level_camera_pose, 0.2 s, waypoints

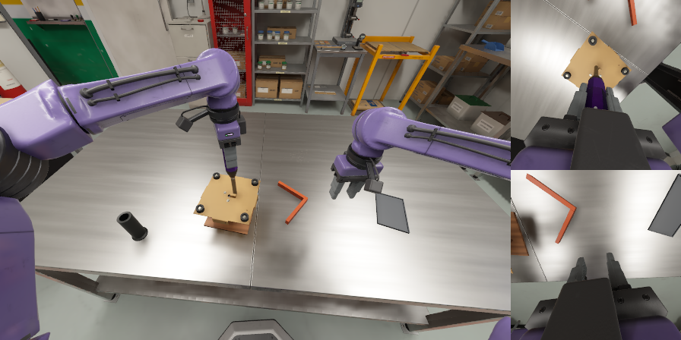R 243 411 322, 0 100 1, 100 0 6, 40. L -69 333 378, 1 100 1, 30 0 -95, 34. Base. Head -3 45. Camera 585, 0 71 71, 100 0 0
R561603330500600501600500506040 L483583345501600501530500405034 B500500500 E500500

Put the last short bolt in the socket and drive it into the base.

R561603331 L483584345501600500530500404024 E499500
